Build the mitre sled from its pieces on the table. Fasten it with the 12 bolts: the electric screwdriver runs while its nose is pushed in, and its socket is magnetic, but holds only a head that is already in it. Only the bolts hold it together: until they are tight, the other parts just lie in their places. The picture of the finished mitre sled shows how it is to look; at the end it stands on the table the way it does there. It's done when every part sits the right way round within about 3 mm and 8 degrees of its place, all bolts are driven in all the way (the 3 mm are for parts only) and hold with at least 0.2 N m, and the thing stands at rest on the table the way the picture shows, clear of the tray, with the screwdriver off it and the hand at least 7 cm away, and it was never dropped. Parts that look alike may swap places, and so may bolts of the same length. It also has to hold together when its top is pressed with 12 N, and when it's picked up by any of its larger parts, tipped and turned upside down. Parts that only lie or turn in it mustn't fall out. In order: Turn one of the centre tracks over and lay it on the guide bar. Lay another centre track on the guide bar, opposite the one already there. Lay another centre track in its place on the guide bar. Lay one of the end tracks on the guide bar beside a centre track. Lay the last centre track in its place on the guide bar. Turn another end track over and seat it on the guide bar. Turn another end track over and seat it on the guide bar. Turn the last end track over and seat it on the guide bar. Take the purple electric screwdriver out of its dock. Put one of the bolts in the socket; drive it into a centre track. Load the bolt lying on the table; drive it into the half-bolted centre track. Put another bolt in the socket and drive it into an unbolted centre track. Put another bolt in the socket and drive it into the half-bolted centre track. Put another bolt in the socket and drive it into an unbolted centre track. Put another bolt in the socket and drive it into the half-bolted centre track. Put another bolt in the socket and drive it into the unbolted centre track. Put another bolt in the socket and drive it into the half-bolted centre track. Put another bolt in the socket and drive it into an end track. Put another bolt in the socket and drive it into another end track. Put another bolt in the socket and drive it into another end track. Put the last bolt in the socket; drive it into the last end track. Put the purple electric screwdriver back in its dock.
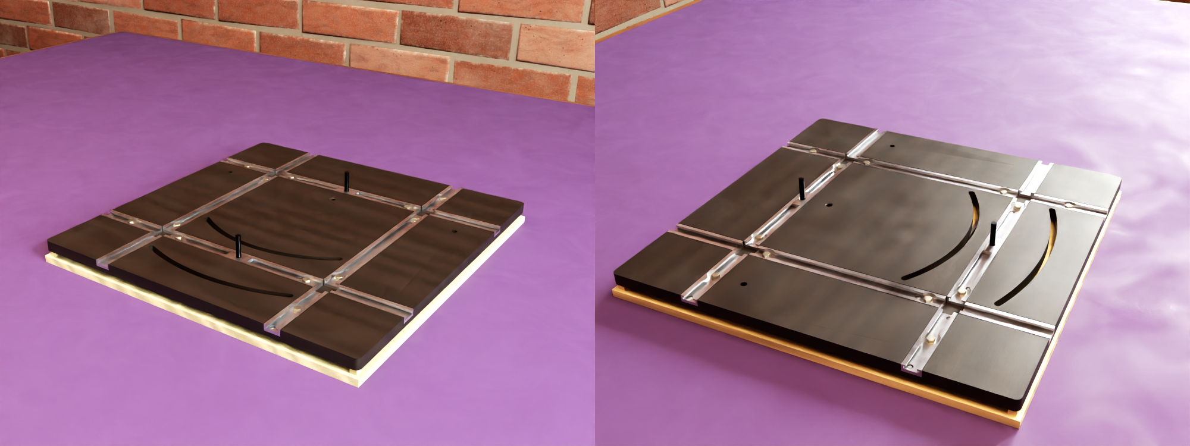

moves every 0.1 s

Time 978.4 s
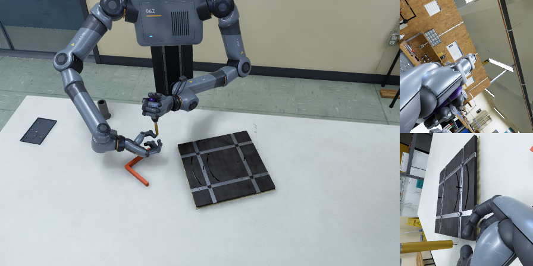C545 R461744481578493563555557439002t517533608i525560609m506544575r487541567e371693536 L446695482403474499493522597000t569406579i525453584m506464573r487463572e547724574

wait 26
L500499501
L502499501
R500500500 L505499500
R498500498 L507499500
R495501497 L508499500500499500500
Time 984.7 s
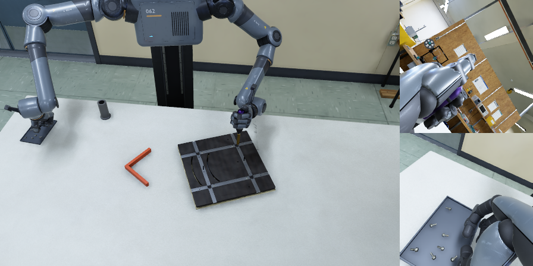C545 R329757507472595488512516598002t517533608i525560609m506544575r487541567e345657559 L528712480408474471465522591000t569406579i525453584m506464573r487463572e582702596

R479511505503487495500 L503507500
R488511503501492497500 L501506500
R495509502 L500505500
R499507501500499500500 L500504500
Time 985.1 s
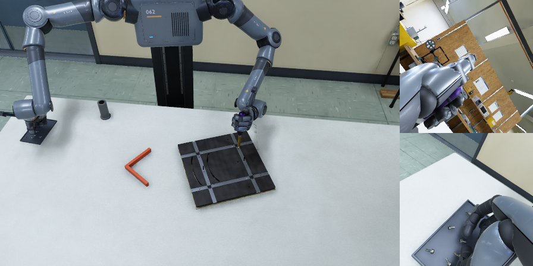C545 R323761509479597487499513599002t517533608i525560609m506544575r487541567e345658558 L529715479408474470464522591000t569406579i525453584m506464573r487463572e582703596

L499502500
R500501500
hold
hold
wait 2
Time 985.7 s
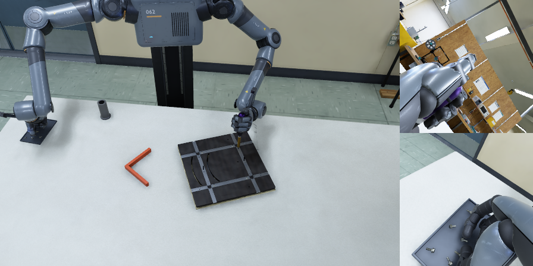C545 R323762509478597487499513599002t517533608i525560609m506544575r487541567e345659558 L528715479408474470464522591000t569406579i525453584m506464573r487463572e582703595

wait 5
L501500501
hold
L501501500
L500501500
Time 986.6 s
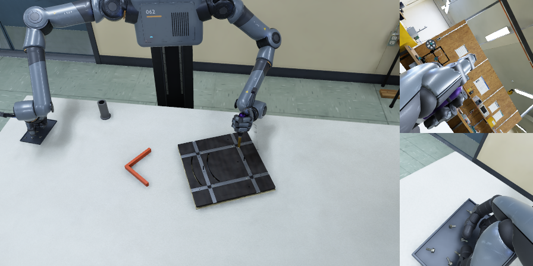C545 R323762509478597487499513599002t517533608i525560609m506544575r487541567e345659558 L529716479408474470464522591000t569406579i525453584m506464573r487463572e582703595

L500501500
L500502500
L500504500
L500504500
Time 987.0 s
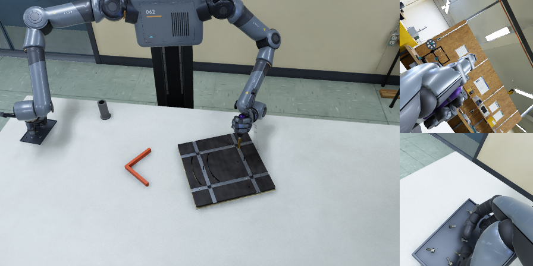C545 R323762509478597487499513599002t517533608i525560609m506544575r487541567e345659558 L529717479408474470464522591000t569406579i525453584m506464573r487463572e581704595

L500504500
L500499500
hold
hold
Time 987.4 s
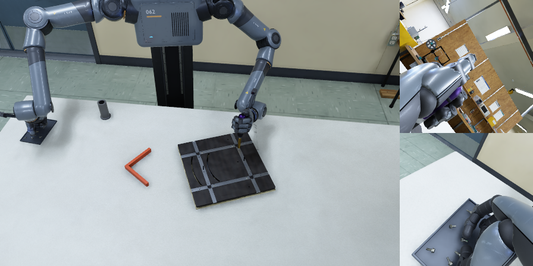C545 R323762509478597487499513599002t517533608i525560609m506544575r487541567e345659558 L529717479408474470464522591000t569406579i525453584m506464573r487463572e581703595

hold
hold
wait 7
L499500501
hold
